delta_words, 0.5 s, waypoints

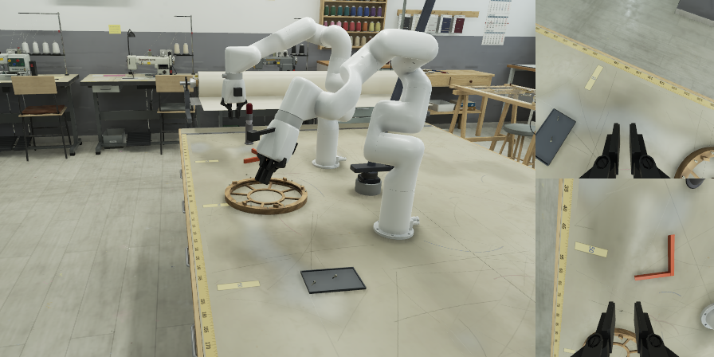R -141 414 1906, 0 100 0, 89 0 45, 24. L 0 416 1128, -39 87 -29, -61 -1 79, 12. Camera 645, 1 35 93, 100 -2 0

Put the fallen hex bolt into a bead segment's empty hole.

L right 104 down 75 near 142 tipnear 14 ccw 14 tipleft 13
